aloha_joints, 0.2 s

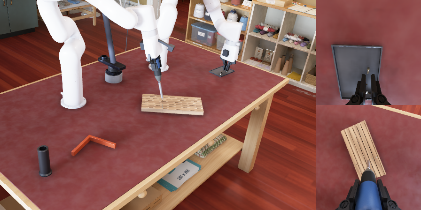R joints 38 -24 6 144 0 46 25, 353 -56 234, 21 15 -97, 33 -94 -7, 35. L joints -45 12 5 136 2 34 44, 387 602 42, -1 -5 -100, 100 -6 0, 10. Camera 1329 -1255 915, -53 68 -51, 76 65 8
[-0.792, 0.216, 0.085, 2.374, 0.034, 0.591, 0.774, 0.11, 0.661, -0.417, 0.103, 2.507, 0.003, 0.795, 0.432, 0.39]

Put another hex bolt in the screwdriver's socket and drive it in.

[-0.792, 0.216, 0.084, 2.375, 0.034, 0.590, 0.774, 0.11, 0.662, -0.448, 0.103, 2.541, 0.004, 0.772, 0.432, 0.01]
